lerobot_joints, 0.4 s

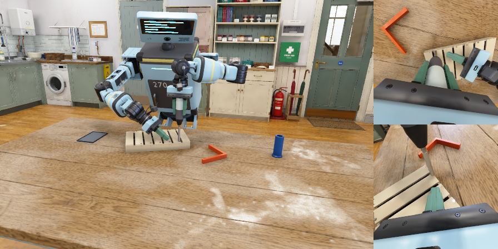R joints 96 12 -86 73 104 -40 133, 538 131 54, -1 79 -61, 100 2 0, 0. L joints 118 38 -83 96 91 -97 58, 537 194 189, 0 -1 -100, 1 -100 1, 35. Torso joints 385. Base. Camera 1623 489 491, -93 -22 -31, -24 97 2
{"right_j1.pos": 95.5, "right_j2.pos": 11.5, "right_j3.pos": -85.5, "right_j4.pos": 73.4, "right_j5.pos": 103.9, "right_j6.pos": -40.4, "right_j7.pos": 132.9, "right_grip.pos": 0, "left_j1.pos": 118.2, "left_j2.pos": 38.5, "left_j3.pos": -82.7, "left_j4.pos": 95.6, "left_j5.pos": 90.8, "left_j6.pos": -96.9, "left_j7.pos": 58.0, "left_grip.pos": 32, "t1.pos": 385.1, "forward.pos": 0.0, "left.pos": 0.0, "turn_left.pos": 0.0}

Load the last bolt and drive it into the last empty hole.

{"right_j1.pos": 95.5, "right_j2.pos": 11.3, "right_j3.pos": -85.7, "right_j4.pos": 73.0, "right_j5.pos": 103.8, "right_j6.pos": -40.6, "right_j7.pos": 132.9, "right_grip.pos": 0, "left_j1.pos": 117.9, "left_j2.pos": 38.5, "left_j3.pos": -83.0, "left_j4.pos": 95.4, "left_j5.pos": 90.3, "left_j6.pos": -96.7, "left_j7.pos": 57.8, "left_grip.pos": 23, "t1.pos": 384.9, "forward.pos": 0.1, "left.pos": 0.1, "turn_left.pos": 0.0}
